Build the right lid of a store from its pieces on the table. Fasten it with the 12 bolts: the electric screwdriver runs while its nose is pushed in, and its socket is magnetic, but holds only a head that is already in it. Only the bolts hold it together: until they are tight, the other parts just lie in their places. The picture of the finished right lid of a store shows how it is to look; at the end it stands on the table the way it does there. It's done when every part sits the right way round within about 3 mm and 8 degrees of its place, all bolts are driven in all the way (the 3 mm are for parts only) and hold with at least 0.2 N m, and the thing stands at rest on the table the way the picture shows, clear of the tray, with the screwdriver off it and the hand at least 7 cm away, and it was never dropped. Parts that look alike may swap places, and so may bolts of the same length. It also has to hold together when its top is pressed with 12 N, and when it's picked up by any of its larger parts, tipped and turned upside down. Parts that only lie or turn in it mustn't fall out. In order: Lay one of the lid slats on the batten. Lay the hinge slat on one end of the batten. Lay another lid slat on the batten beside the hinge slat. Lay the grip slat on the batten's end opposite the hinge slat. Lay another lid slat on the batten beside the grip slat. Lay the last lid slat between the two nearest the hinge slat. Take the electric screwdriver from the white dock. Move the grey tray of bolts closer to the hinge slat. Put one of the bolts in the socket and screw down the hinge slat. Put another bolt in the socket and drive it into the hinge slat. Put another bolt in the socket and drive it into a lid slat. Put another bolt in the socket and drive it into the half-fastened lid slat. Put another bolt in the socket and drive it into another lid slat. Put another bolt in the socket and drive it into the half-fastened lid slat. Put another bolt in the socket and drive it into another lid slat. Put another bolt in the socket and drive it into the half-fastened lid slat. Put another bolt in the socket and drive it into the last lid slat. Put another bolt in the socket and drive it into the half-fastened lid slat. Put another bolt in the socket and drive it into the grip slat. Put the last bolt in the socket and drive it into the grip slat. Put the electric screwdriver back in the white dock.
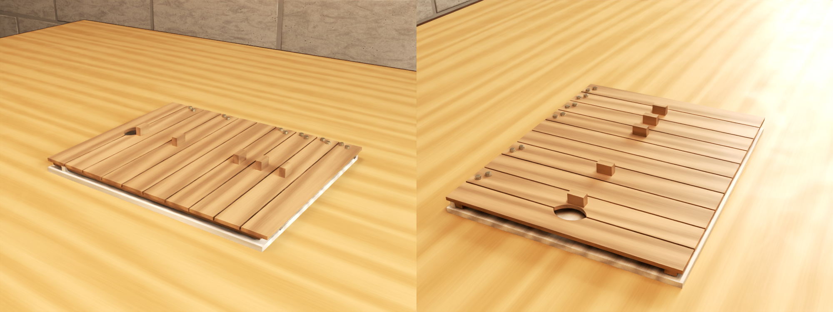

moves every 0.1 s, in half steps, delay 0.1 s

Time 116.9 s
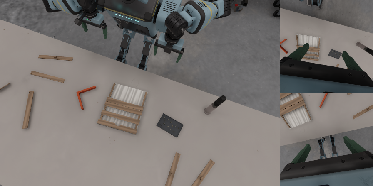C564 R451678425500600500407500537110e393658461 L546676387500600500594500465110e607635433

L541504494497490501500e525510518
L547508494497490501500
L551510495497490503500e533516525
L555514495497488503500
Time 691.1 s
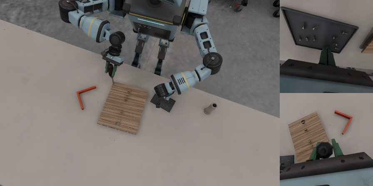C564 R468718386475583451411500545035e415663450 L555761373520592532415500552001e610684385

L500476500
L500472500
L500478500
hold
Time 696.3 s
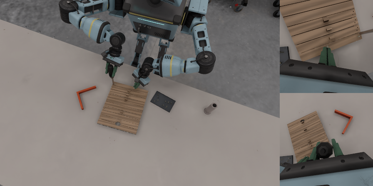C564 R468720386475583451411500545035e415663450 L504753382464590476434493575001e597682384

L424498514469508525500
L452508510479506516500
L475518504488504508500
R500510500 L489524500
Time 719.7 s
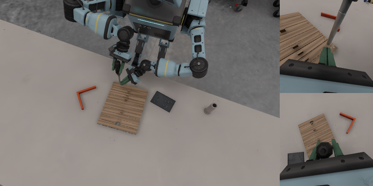C564 R480705382475583451411500545035e424655444 L483750387424557470463500593001e595695385

hold
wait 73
L500496500
L500492500
L500490500
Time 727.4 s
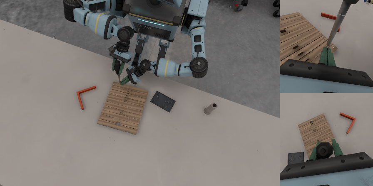C564 R480705383475583451411500545035e424655444 L482750387424557470463500593001e595694385

L500492500
L500494500
L500496500
L500496500
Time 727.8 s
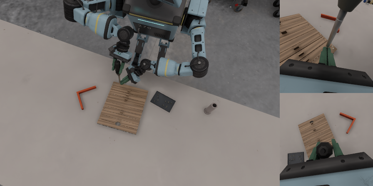C564 R480705383475583451411500545035e424655444 L482748387424557470463500593001e595693385

hold
L502498501
L502498501
L500498500
hold
L498498499
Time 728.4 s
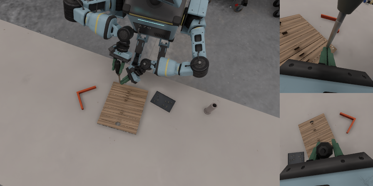C564 R480705383476584451411500545035e424655444 L482748387424557470463500593001e596692385

hold
hold
L499500502
hold
hold
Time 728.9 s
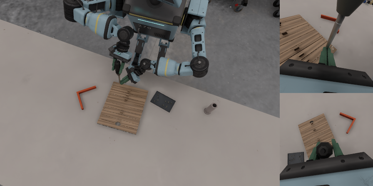C564 R480706383475584451411500545035e424655444 L482747387424557469463500593001e595692385

L502500501
hold
hold
L500500500
hold
hold
hold
hold
hold
hold
hold
hold
hold
hold
hold
hold
hold
hold
hold
hold
hold
hold
hold
hold
hold
hold
hold
hold
hold
hold
hold
hold
hold
hold
hold
hold
hold
hold
hold
hold
L500502500
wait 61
L499502502500500500515
L499502502500500500511
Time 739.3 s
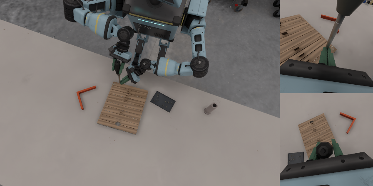C564 R480706383476584451411500545035e424655444 L482747387424557469463500593001e595692385

hold
hold
L502500501
L511502504
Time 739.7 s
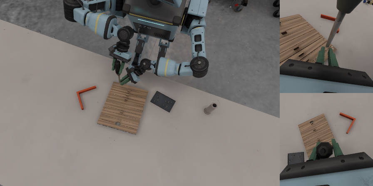C564 R480705383475583451411500545035e424655444 L482748387424557469463500593012e595693385

L523502507503500499500
L543506505511494498500
L558508500524486498500
L559508490541478498500
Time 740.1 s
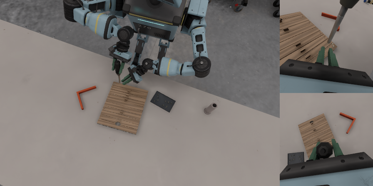C564 R480705383476583451411500545035e424655444 L487748388425559470461497592012e600693385

R500500500 L551506476555470497503
R491504501 L547504473559466496500
R479510499 L547504473558464494495
R462520499e476510519 L548504473557462491500
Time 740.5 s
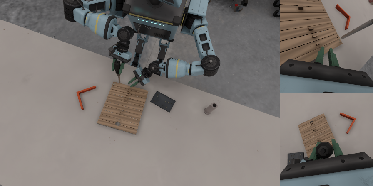C564 R479706382475583451411500545035e424656444 L499750384431569479443466575015e610689385

R449528498 L547504473557460491500
R456530498 L547504473555458489500
R470528500 L549504471552458485500
R487522500 L550504474551458485500
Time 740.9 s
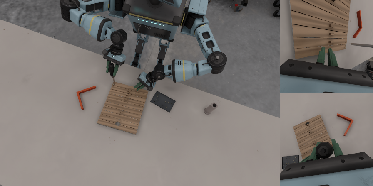C564 R470712382476583451411500545035e418659449 L510751378440579491423446536010e616683386

R496520500 L550504474549456482500
R499512502 L550504476547454481500e509492503
R500506500 L548504475544452478503
L548502473543450476500
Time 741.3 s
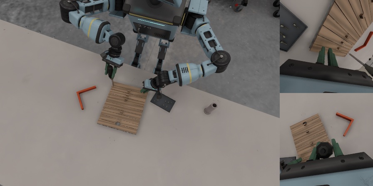C564 R468716382475584451410500545035e416662449 L520752373451587504413452488010e620682387

L550504474541450475496
L549502471538450473500
L548504473536452473500e489490496
L540510479531460475500
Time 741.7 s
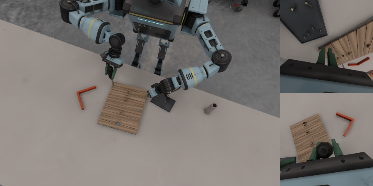C564 R468717382475583451411500545035e416662449 L531752367463592516420478444009e620681388

L532518484525468479500
L516524491513482488500
L507528498
L502516501
